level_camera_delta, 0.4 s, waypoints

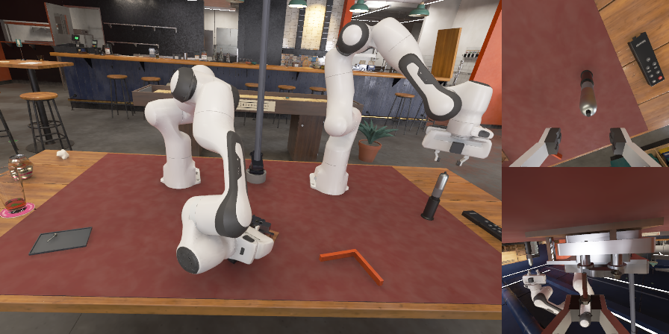R 36 516 678, 55 24 80, -81 -7 58, 11. L 776 340 915, 0 100 1, 88 0 -48, 55. Camera 597, 3 41 91, 100 -6 0

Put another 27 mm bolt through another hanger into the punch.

R506504512499500500496 L500500500
